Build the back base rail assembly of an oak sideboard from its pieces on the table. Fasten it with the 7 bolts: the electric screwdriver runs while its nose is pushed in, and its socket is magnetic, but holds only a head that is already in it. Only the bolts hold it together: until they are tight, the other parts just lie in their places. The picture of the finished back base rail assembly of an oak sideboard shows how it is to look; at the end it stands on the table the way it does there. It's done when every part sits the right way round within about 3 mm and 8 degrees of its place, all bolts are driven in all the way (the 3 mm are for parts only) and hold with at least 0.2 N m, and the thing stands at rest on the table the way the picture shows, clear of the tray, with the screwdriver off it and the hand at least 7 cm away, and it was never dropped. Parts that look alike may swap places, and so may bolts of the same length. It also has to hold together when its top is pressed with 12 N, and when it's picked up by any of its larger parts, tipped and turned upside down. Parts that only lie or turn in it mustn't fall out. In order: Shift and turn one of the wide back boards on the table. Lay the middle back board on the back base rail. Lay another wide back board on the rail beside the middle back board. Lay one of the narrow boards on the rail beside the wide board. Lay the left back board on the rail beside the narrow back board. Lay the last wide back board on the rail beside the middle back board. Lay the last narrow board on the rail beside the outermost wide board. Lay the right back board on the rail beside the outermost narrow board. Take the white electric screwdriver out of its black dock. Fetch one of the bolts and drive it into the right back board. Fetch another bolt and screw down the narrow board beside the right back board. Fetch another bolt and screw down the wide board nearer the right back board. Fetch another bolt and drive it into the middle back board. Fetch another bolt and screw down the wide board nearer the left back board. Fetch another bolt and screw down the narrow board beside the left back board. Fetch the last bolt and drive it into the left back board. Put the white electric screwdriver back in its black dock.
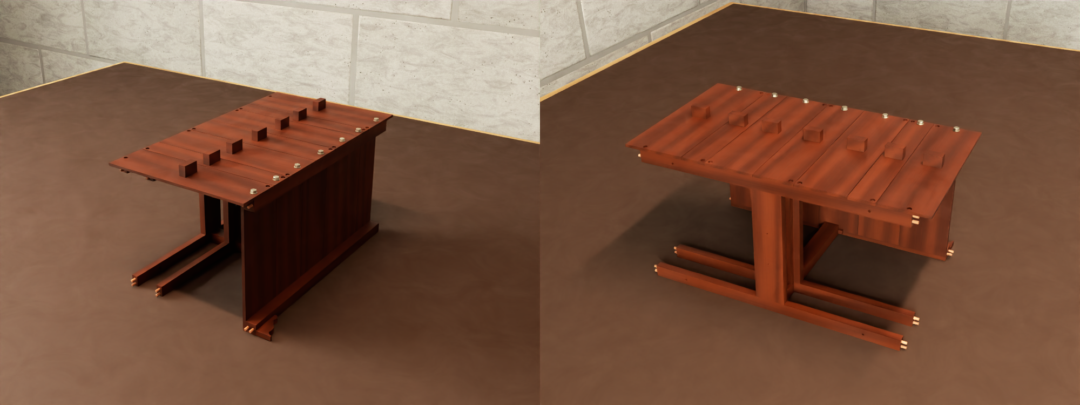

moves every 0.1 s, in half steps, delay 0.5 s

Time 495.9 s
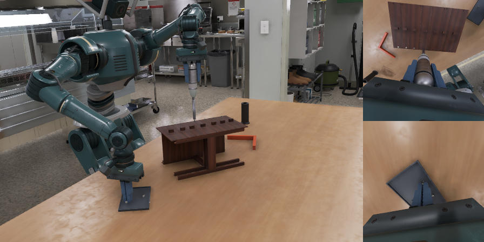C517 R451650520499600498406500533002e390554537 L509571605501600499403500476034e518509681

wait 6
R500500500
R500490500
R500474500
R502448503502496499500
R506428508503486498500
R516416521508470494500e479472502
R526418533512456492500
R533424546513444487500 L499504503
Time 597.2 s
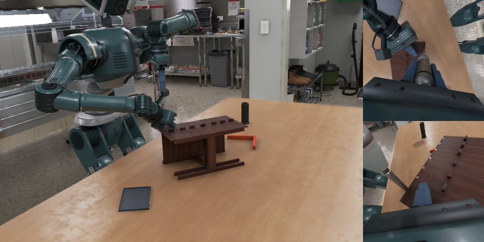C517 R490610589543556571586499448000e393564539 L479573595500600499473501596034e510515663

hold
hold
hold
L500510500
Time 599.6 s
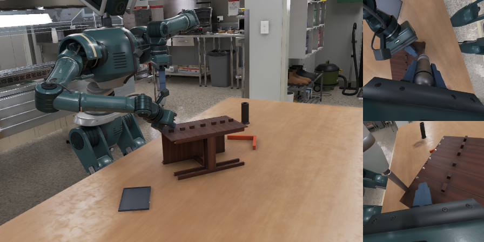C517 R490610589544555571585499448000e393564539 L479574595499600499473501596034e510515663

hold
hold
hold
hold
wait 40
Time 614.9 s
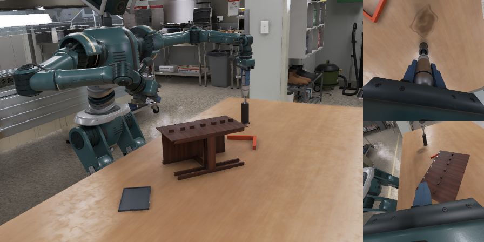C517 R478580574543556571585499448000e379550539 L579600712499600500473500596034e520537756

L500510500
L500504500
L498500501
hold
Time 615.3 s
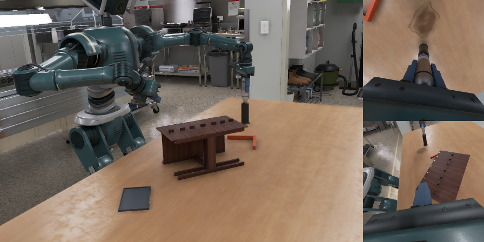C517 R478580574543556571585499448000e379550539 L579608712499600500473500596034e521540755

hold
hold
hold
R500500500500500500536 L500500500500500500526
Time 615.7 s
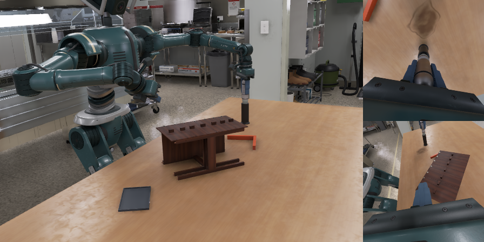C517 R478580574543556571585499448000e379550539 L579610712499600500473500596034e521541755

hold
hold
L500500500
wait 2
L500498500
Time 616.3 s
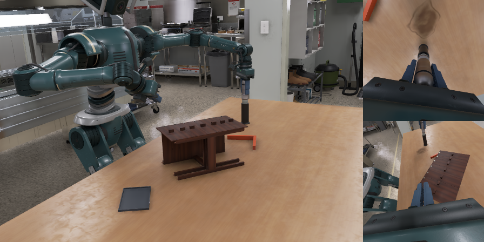C517 R478580574543556571585499448008e379550539 L579610712499600500473500596041e521541755

L497488499
L497472499
L498448501
L499432503e496476505
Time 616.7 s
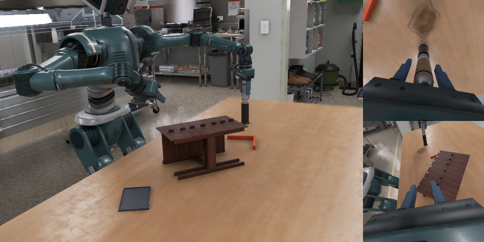C517 R478580574543556571585499448036e379550539 L579610712499600500473500596060e521541755

L501426502
L503428501
L502440499
L501452497
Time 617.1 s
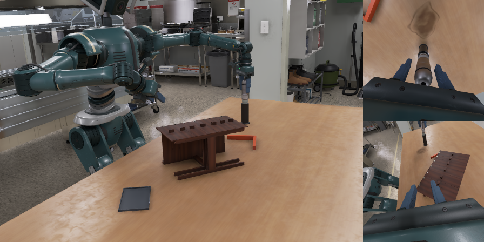C517 R478580574543556571585499448036e379550539 L578606712499600500473500596060e520540756

L499468498
L499482498
L501492497
hold
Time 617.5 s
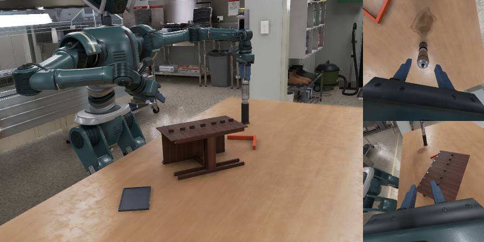C517 R478580574543556571585499448036e379549539 L579590712499600500473500596060e520536756

hold
hold
hold
hold
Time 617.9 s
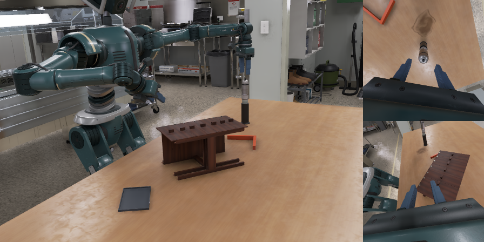C517 R478580574543556571585499448036e379549539 L578584712499600500473500596060e520534756

hold
hold
hold
hold
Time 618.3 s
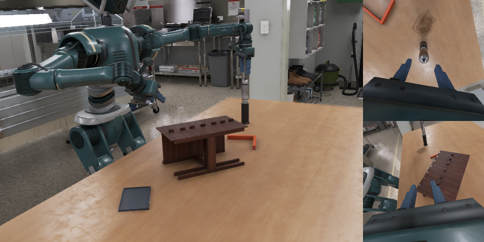C517 R478580574543556571585499448036e379549539 L578584712499600500473500596060e520534756

hold
hold
hold
hold
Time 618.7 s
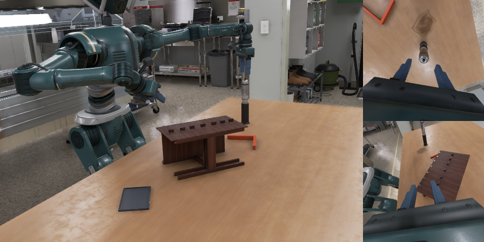C517 R478580574543556571585499448036e379549539 L578584712499600500473500596060e520534756

done
